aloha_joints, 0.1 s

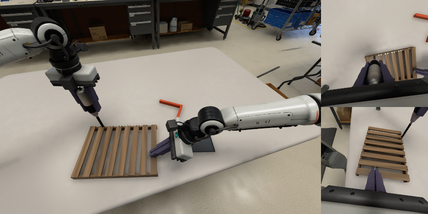R joints 85 35 -112 116 -97 33 -14, 348 32 48, -3 61 -79, 100 5 0, 2. L joints 91 52 -87 98 -88 95 46, 474 273 163, -2 0 -100, 0 -100 0, 36. Torso joints 327. Base. Head 1 48. Camera 148 2 535, 67 2 -74, 2 -100 0
[1.597, 0.905, -1.514, 1.702, -1.531, 1.662, 0.797, 0.28, 1.480, 0.610, -1.952, 2.032, -1.686, 0.569, -0.244, 0.01, 0.327, 0.000, 0.000, 0.000, 0.023, 0.838]

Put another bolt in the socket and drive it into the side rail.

[1.590, 0.904, -1.517, 1.694, -1.529, 1.657, 0.790, 0.20, 1.462, 0.603, -1.959, 2.016, -1.701, 0.560, -0.245, 0.00, 0.327, 0.000, 0.000, 0.000, 0.023, 0.838]
